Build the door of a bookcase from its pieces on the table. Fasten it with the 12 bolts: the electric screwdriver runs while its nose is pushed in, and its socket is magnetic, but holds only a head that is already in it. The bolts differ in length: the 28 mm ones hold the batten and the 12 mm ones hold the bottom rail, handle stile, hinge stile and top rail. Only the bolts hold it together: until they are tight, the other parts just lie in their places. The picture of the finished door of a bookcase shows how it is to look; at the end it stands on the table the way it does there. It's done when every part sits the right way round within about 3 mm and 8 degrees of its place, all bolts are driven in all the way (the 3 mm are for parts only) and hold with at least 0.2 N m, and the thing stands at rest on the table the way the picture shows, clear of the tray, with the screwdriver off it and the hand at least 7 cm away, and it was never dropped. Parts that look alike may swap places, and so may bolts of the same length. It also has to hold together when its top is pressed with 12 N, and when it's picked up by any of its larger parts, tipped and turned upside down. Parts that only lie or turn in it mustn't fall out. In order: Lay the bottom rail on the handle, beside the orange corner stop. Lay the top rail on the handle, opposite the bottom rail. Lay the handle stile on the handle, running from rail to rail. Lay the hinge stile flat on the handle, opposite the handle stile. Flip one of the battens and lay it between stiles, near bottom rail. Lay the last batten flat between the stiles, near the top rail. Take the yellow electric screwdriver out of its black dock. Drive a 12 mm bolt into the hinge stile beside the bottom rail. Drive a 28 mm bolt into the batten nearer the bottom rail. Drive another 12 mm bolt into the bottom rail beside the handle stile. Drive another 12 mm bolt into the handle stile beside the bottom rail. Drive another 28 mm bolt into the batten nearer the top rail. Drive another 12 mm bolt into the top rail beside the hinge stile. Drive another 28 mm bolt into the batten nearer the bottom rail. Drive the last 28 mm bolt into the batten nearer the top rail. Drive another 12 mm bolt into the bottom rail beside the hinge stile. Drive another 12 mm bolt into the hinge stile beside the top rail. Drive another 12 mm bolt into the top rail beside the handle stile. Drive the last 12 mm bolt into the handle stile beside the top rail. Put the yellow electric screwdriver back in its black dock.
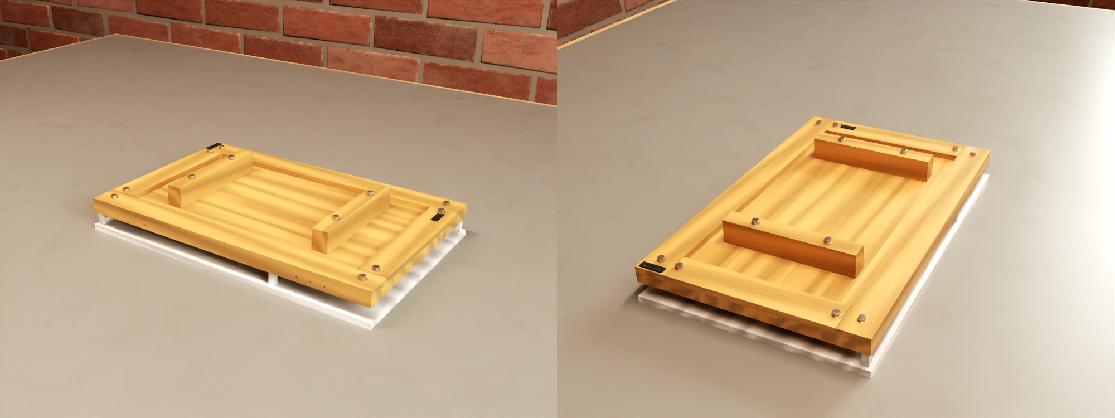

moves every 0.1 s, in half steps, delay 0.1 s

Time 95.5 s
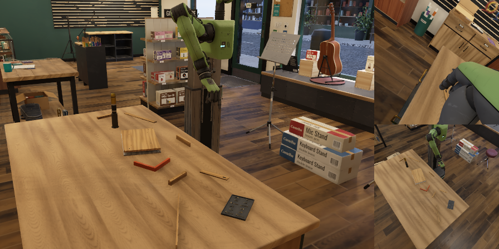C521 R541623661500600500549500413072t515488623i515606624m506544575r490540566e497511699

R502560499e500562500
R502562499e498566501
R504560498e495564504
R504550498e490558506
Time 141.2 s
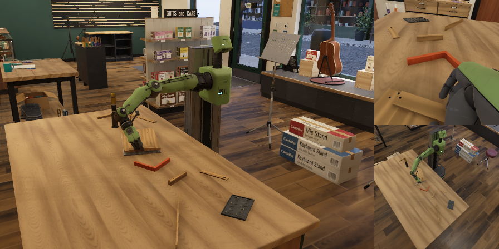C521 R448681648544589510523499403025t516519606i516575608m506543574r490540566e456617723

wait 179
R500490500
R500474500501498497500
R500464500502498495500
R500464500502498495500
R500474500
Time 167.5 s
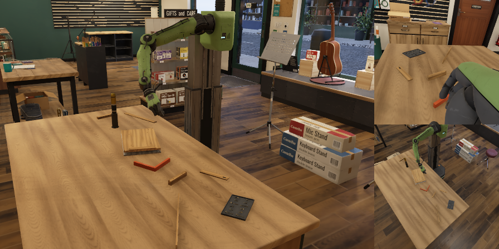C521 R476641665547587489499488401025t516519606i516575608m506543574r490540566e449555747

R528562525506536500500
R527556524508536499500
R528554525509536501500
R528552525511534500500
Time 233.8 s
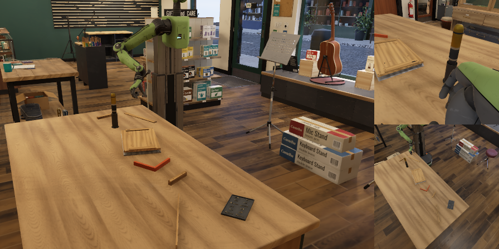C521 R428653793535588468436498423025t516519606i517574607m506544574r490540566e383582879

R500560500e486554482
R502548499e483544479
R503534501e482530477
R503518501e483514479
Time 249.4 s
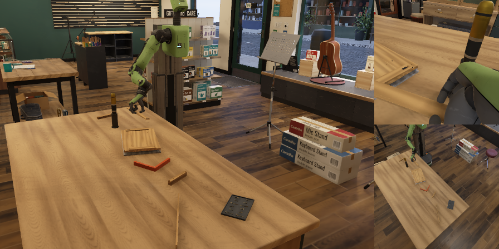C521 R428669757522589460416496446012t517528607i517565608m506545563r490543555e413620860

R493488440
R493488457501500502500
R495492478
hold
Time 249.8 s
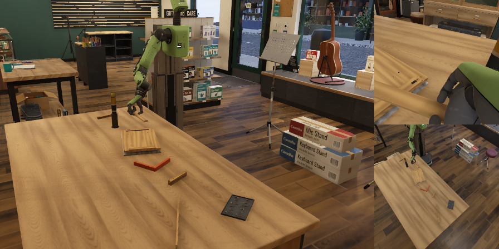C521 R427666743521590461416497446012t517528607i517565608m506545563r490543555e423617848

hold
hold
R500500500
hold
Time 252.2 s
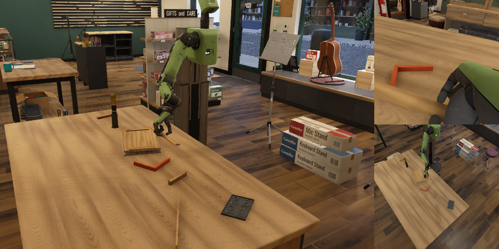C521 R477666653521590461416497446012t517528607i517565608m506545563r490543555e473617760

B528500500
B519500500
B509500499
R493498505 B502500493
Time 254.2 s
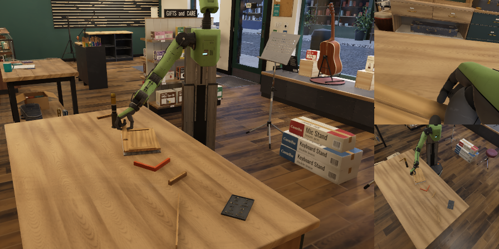C521 R420666675506590457402497479012t517528607i517564608m506545563r490543555e453616774

hold
hold
hold
hold
R500500500500500500500
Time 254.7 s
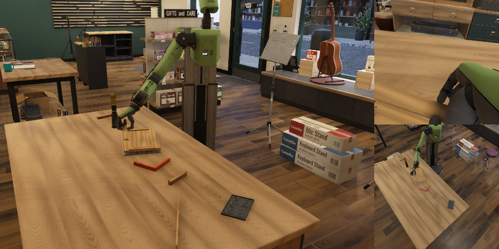C521 R420666675507590457402497479012t517528607i517564608m506545563r490543555e453617774

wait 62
R500502500
R496516502
R494534500501500497500
R492548501502500495500
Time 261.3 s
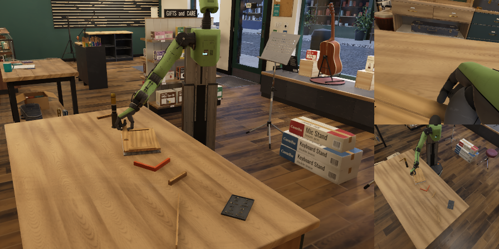C521 R420667675507590457402497478012t517528607i517564608m506545563r490543555e453617774

R492552501502500495500
R493544503500500496500
R497532503
R499518503499500498500
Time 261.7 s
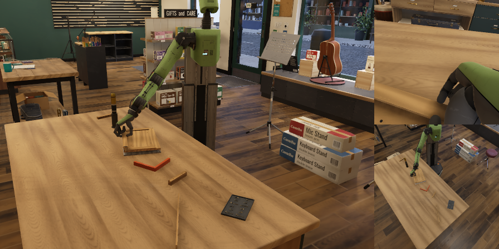C521 R418677675510590458402501478012t517528607i517564608m506545563r490543555e456617771

R500508500
R500504500
R500504500
R498504501502502499500
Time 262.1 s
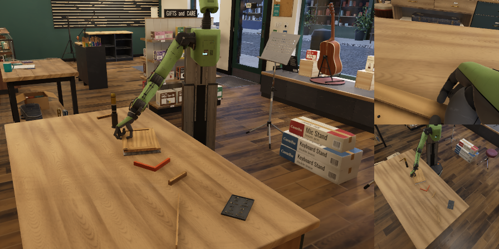C521 R418680675511590457402502478012t517528607i517564608m506545563r490543555e457617770

R500502500
R500502500500500500500
hold
hold
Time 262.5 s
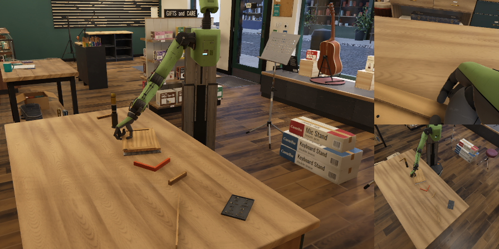C521 R418680675511590458402502479012t517528607i517565608m506545563r490543555e457616769

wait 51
R501502502
R503500501
R503500503
hold
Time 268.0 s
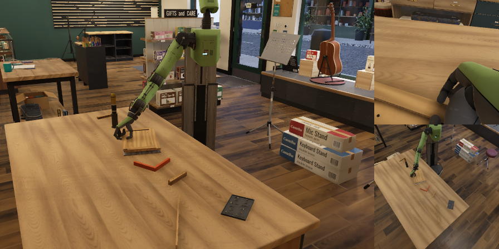C521 R418680675511590458402502479012t517528607i517565608m506545563r490543555e457617769

R503500501
R503500501t501506497
hold
R503500501
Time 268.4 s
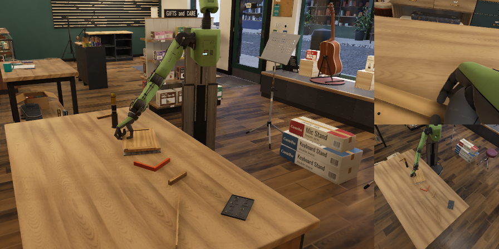C521 R419681675511590458402502479011t517528607i518564608m506545563r490543555e457617770

hold
hold
Ri501494498
Rt500503500i500497500
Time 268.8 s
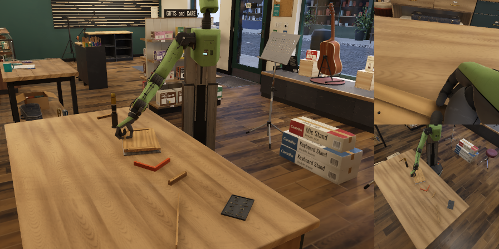C521 R419681676511590458402502479003t518533604i519558605m506545563r490543555e457617770

hold
Rt500503500i500497500
Rt500503500i500497500
Rt500503500i500497500
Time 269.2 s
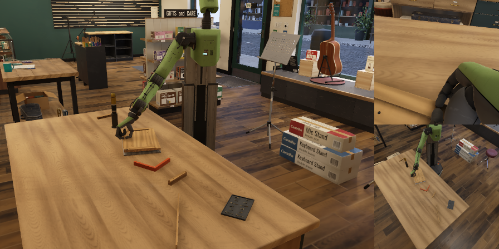C521 R419681676511590458402502479000t518537604i519555605m506545563r490543555e457617770

R500500500t500503500i500497500
Rt500503500i500497500
Ri500497500
Rt500503499i500497499
Rt500504499i500496499
R497500499
hold
Ri501496499
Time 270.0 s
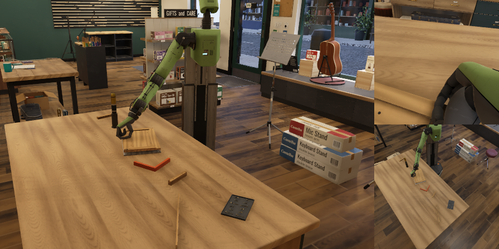C521 R419680675511590458402502479000t518540605i519551606m506545562r490543555e457617770

Rt501504498
Rt501505498
Ri500496498
hold
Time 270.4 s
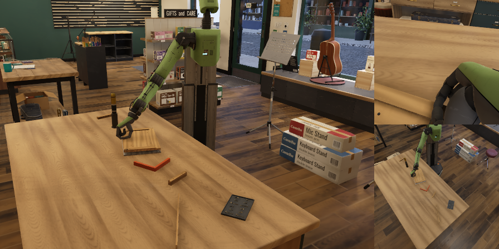C521 R419680675511590458402502479000t518540605i520551607m506545563r490543555e457617770

R500498500
R500492500501500502500
R500488500
R500486500
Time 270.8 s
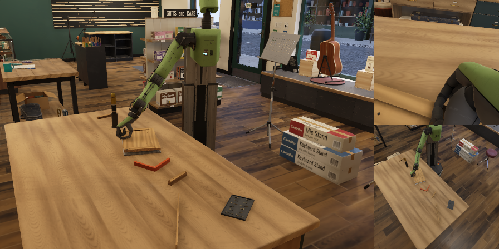C521 R419680675511590458402502479000t518540605i519551607m506545563r490543555e457617770

R500502500
hold
R502506499
hold
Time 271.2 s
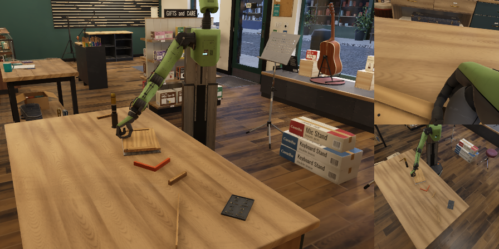C521 R419679675511590458402502478000t518540605i519551607m506545563r490543555e457617770

hold
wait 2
R500494500
R500488500
R500488500t500502499i500500499m500500502r500500502
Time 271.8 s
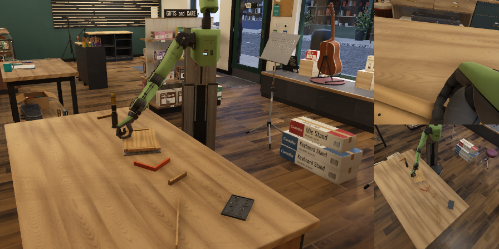C521 R419679675511590458402502479000t518540605i519551607m506545563r490543555e457617771

Rt499493502i498511501m500500504r500499505
R501500502500500500500t498482501i497521501m500500507r500497507
Rt499481501i498521501m500499509r500499505
R500500500i498513500r500499505
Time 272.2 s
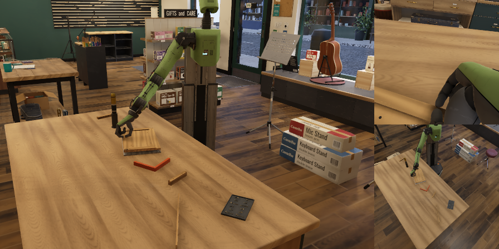C521 R419678675510590458402501479005t517533607i518561608m506545567r490541560e456617771

Rt500494500m500499504r500500504
Rm500500502
hold
hold
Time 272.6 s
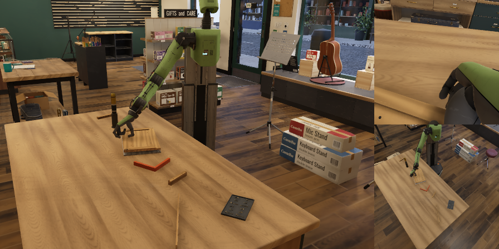C521 R419678675510590458402501479025t517519607i516574608m506544574r490541566e456617771

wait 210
R500498500
R500484500
R500464500499502503500
R492442497500506504500
R482426494502510506500
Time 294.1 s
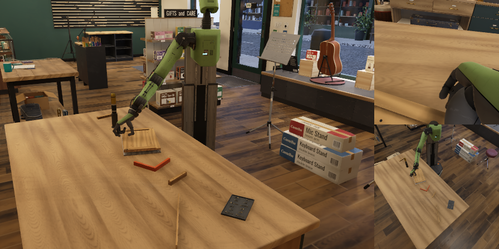C521 R419674675509590458402500479025t517519607i516574608m506544574r490541566e455617772

R472414490502514506500
R465412488502516504500
R459410489502518504500
R459408491501518502500
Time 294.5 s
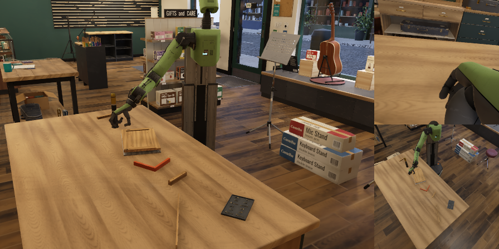C521 R413658674502591458401497489025t517519607i516574608m506544574r490541566e451612770

R460412493501516502500
R464420496501514502500
R469434498498512501500
R478450500498510501500
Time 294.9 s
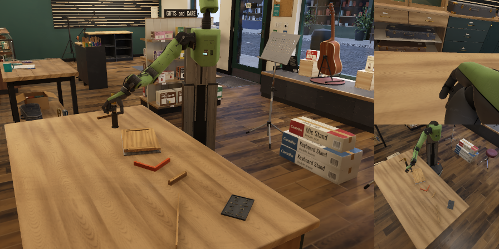C521 R405640672496591459400496500025t517519607i516574608m506544574r490541566e448605765

R487470501
R496488502
R500498500
hold
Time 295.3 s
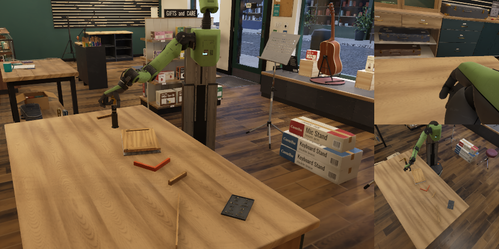C521 R401633672494591458400496505025t517519607i516574608m506544574r490541566e446602763

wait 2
R504498498 B500500506
R519498488499496498500 B500500520
R546498470498488496500 B500500538
R572498455498482494500 B500500554
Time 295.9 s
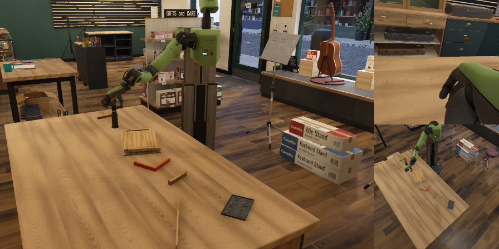C521 R409633666498590457400497499025t516519607i516574608m506544574r490541566e449602761

R581496454500480494500 B500500564
R572496464500484494500 B500500569
R548498480498490496500 B500500567
B500500561
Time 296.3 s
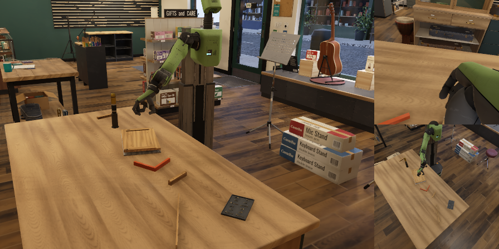C521 R459632639515590459405501469025t516519607i516574608m506544574r490541566e470603743

R489500505500502500500 B500500550
R457500511502510504500 B500500534
R427502517500516506500 B500500516
R411504521499520507500 B503500503
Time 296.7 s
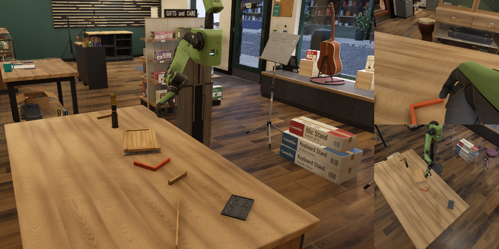C521 R481632632517590461409500460025t516519607i516574608m506544574r490541566e484603734

R417502519499518507500 B508500498
R444502512500512504500 B514500498
R474502504502506504500 B520500499
B526500500
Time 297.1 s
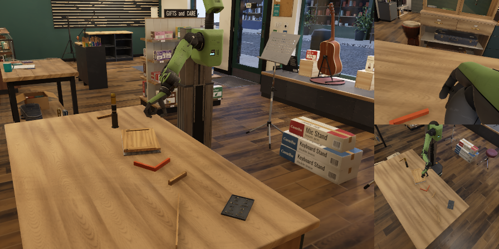C521 R468633631509590458405496470025t516519607i516574608m506544574r490541566e479602733

B532500500
B537500500
R502502499 B543500500
B548500500
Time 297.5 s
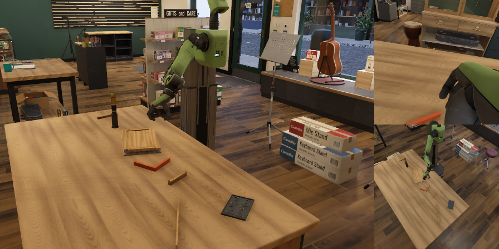C521 R474633620509591459405496470025t516519607i516574608m506544574r490541566e485601722

B553500500
B557500500
B562500500
B565500500
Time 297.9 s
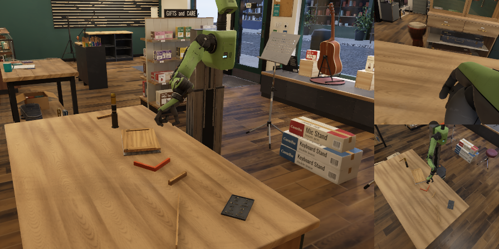C521 R485633600509591459405496470025t516519607i516574608m506544574r490541566e495602704

B568500500
B570500500
B573500500
B575500499
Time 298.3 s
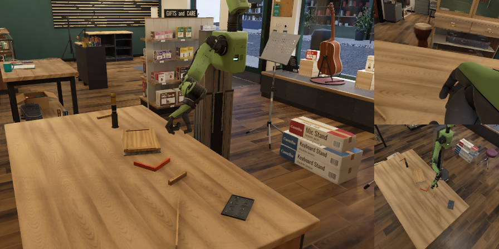C521 R499633575509591459405496470025t516519607i516574608m506544574r490541566e509602679

B576500499
B577500500
B577500500
B577500500
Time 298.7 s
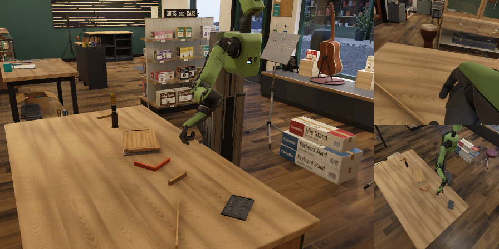C521 R515633547509591459405496470025t516519607i516574608m506544574r490541566e524602652

B576500500
B575500500
B574500500
B571500500
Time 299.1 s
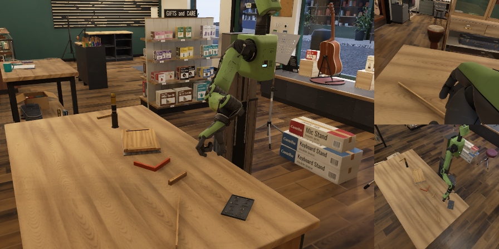C521 R530633520509591459405496470025t516519607i516574608m506544574r490541566e540602624

B568500500
B565500499
R497498503 B562500499
R500498500 B558500500
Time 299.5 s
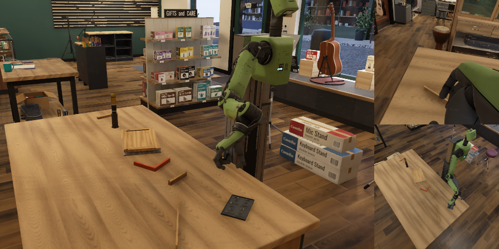C521 R544633495509591459405496470025t516519607i516574608m506544574r490541566e554602599

B553500500
B549500500
B543500500
B538500500
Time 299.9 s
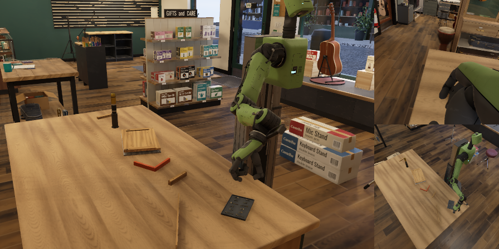C521 R554633476509591459405496470025t516519607i516574608m506544574r490541566e565601579

B533500500
B527500500
B520500500
B514500500
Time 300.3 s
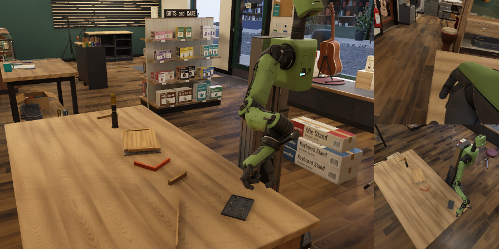C521 R561633464509591459405496470025t516519607i516574608m506544574r490541566e572601567

B509500500
R497498503 B503500497
R487500505498504501500 B500500487
R460500512499510503500 B500500470
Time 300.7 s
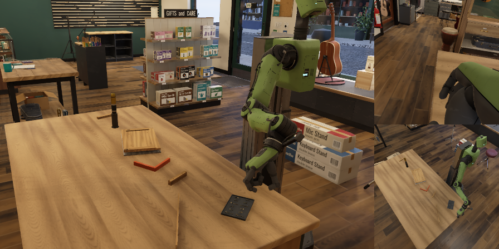C521 R561633462508591459404495471025t516519607i516574608m506544574r490541566e574601563

R430502520500514506500 B500500452
R414506527501518508500 B500500440
R419506529500518506500 B500500433
R442500526500514504500 B500500432
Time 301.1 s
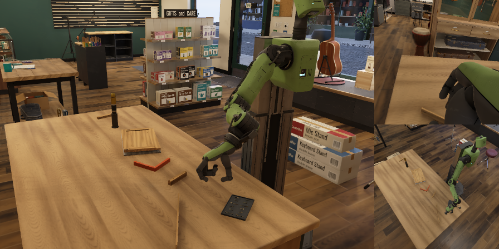C521 R519634481494591459400491496025t516519607i516574608m506544574r490541566e557600574

R470500517 B500500436
R501498502 B500500446
R529498486499494498500 B500500459
R555496466498486496500 B500500477
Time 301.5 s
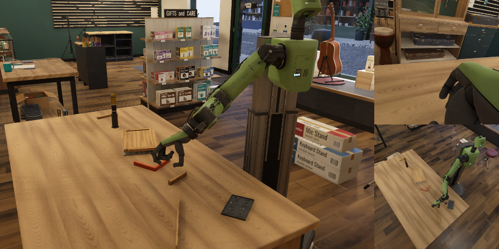C521 R485634507485591461402490517025t516519607i516574608m506544574r490541566e540599591

R573494451498482494500
R576494447498482494500
R561496458498486494500
R534498477498492496500
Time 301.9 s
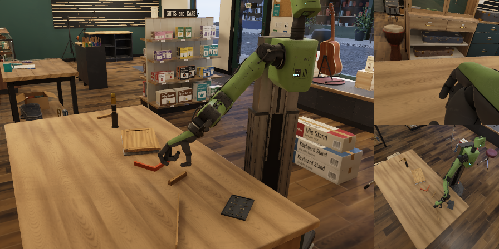C521 R495633501492591459400495508025t516519607i516574608m506544574r490541566e542601592

R511498491499496498500
hold
hold
R502500499
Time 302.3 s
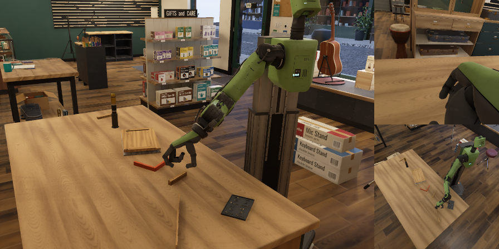C521 R498633499494591458400496505025t516519607i516574608m506544574r490541566e543602590

hold
hold
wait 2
R500504500
R500514500e500516500
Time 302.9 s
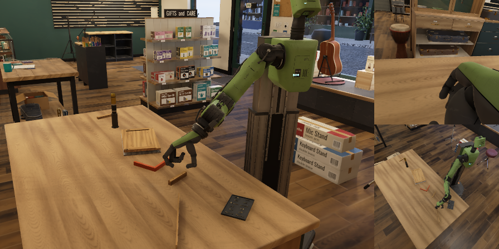C521 R498633499494591458400496505025t516519607i516574608m506544574r490541566e544602590

R500530500e500532500
R500544500e500548500
R500554500e500556500
R500562500e500564500
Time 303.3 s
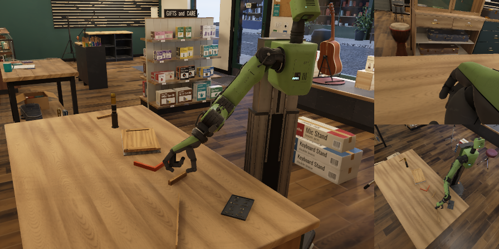C521 R498638499494590458400496505025t516519607i516574608m506544574r490541566e544607590

R502566499e499572498
R502568499e499578498
R500566500e497582497
R500560500e496582495
